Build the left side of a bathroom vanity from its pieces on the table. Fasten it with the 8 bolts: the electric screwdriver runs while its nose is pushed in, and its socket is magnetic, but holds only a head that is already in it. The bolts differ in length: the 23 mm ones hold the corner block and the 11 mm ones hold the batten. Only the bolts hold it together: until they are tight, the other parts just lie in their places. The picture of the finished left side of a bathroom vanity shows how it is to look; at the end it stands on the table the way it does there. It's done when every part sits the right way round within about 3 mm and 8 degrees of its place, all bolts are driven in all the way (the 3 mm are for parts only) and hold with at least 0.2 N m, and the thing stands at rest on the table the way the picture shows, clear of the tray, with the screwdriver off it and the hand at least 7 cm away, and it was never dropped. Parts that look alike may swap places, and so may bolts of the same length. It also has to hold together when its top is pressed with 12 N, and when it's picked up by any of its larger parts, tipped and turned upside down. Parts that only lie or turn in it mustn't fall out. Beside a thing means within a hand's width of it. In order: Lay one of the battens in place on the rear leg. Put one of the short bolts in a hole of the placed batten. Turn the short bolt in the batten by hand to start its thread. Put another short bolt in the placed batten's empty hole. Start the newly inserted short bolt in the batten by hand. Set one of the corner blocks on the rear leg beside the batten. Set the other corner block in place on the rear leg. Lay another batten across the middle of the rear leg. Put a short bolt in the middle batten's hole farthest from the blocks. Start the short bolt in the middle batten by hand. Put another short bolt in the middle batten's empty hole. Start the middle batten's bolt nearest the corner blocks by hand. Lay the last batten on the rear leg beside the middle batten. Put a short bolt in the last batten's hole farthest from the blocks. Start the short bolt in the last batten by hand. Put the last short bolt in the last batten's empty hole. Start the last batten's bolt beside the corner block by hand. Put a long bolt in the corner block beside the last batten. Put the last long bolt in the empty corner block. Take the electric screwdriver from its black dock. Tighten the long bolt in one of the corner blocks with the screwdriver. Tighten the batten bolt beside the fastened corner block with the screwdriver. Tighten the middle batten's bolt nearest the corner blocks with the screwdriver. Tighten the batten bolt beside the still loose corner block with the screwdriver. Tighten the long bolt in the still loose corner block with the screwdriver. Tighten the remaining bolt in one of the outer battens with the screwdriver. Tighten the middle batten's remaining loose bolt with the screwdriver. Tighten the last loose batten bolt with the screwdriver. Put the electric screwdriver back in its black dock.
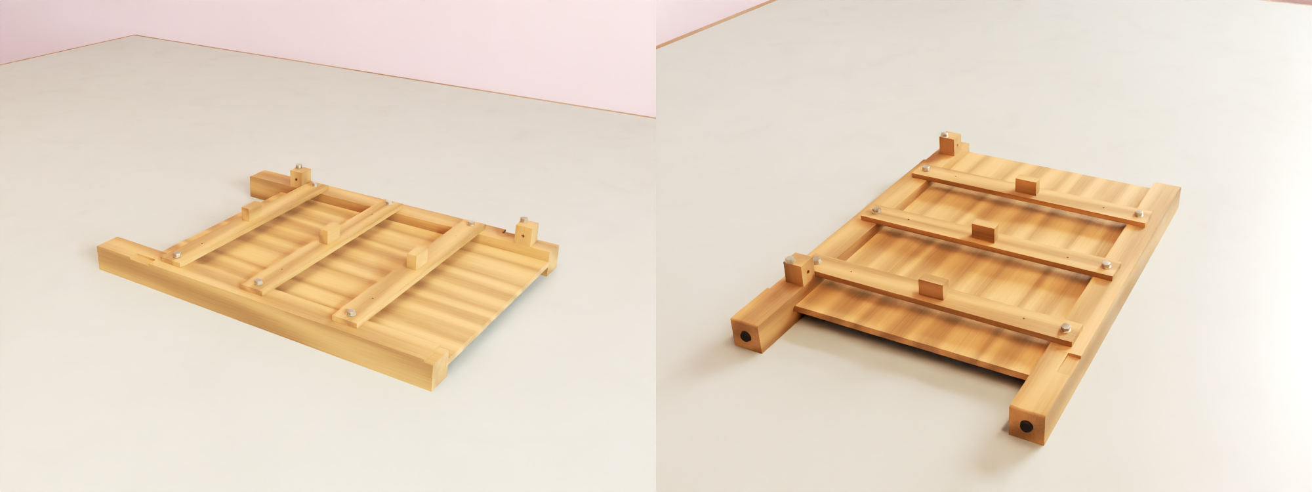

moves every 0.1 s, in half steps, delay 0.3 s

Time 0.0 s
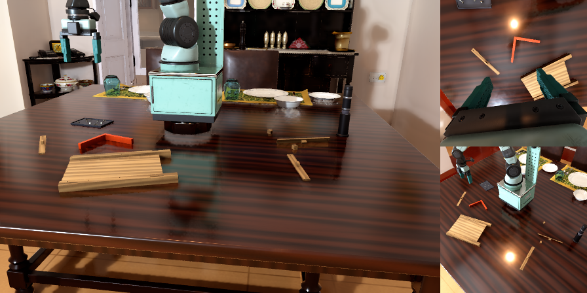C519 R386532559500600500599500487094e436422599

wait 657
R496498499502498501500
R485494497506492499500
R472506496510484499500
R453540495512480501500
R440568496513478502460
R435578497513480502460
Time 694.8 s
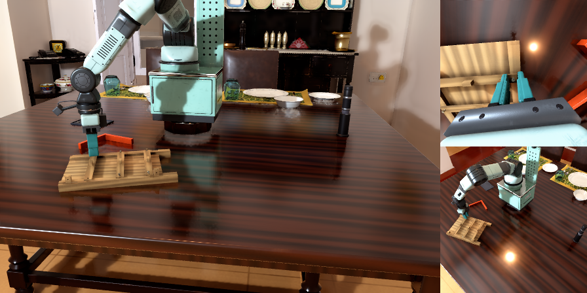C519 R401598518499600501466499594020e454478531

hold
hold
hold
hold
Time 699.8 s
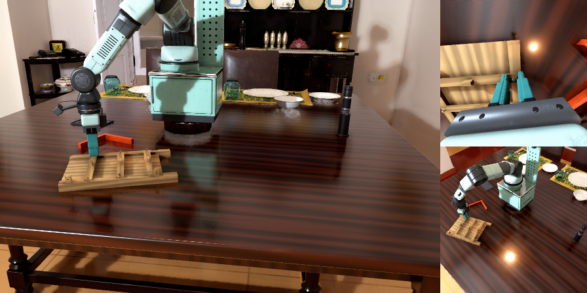C519 R401597518500600501466499594020e454478531

hold
hold
hold
hold
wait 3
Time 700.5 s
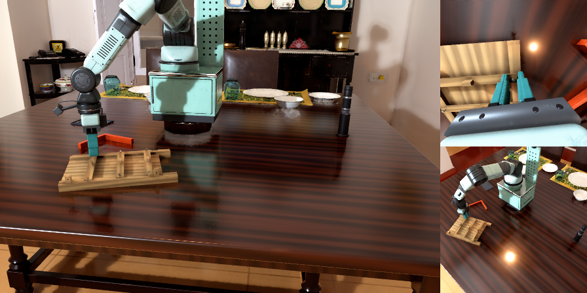C519 R401597518500600501466499594020e454478531

hold
hold
hold
hold
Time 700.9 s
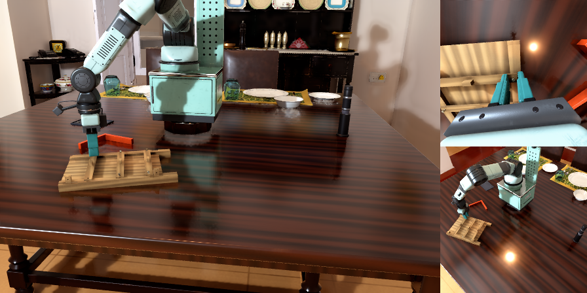C519 R401597518500600501466499594020e454478531

hold
hold
hold
hold
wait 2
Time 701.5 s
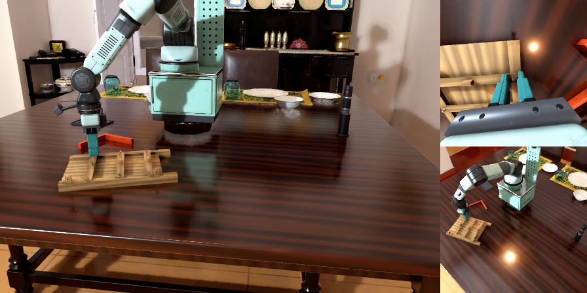C519 R401597518500600501466499594020e454478531

hold
hold
hold
hold
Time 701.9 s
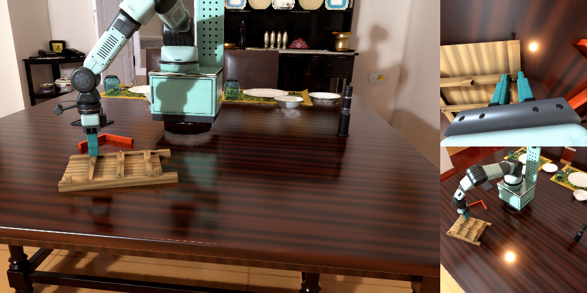C519 R401597518500600501466499594020e454478531

hold
hold
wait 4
R500498500
R500488500
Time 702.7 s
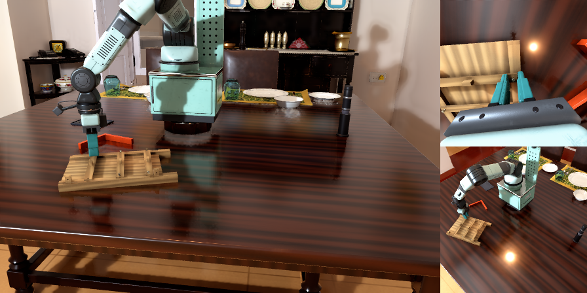C519 R401597518500600501466499594020e454478531

R500478500
R501482498
R499492497498494499500
R498498499498462499500
R499498502500426500500
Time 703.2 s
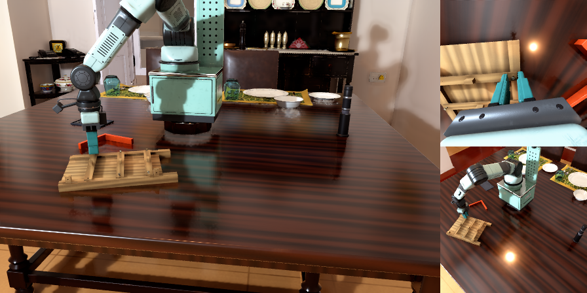C519 R401595518500600501466499594020e455476532

R500500500500408500500
R500500500500408500500
R500500500500408500500
R500500500500408500500
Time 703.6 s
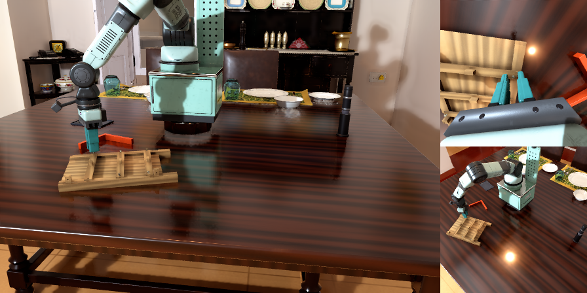C519 R401594518500600500434500575020e451472533

R500500500500408500500
R500500500500408500500
R500498500500406500500
R500500500500406500500
